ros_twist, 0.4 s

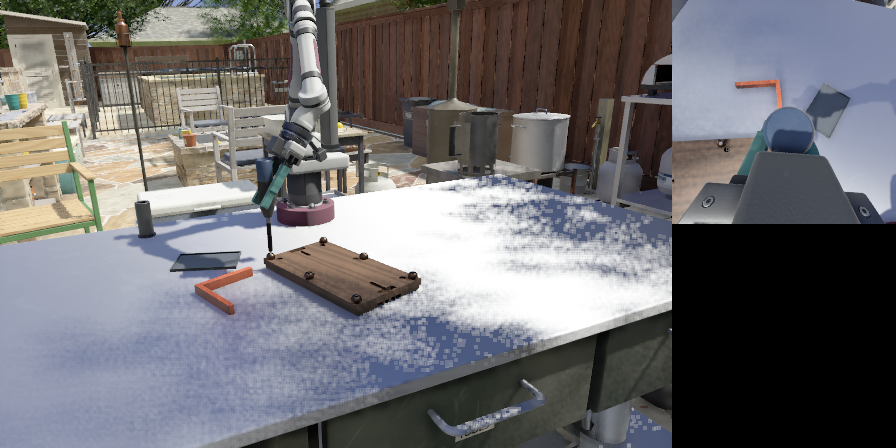R 329 -213 162, 9 -57 -82, -99 -15 0, 34. Camera 1343 -471 444, -88 37 -31, 40 92 -3

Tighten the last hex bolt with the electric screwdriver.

twist: {linear: {x: 0.001, y: -0.005, z: -0.004}, angular: {x: 0.00, y: 0.00, z: 0.00}}
gripper: {position: 0.000}
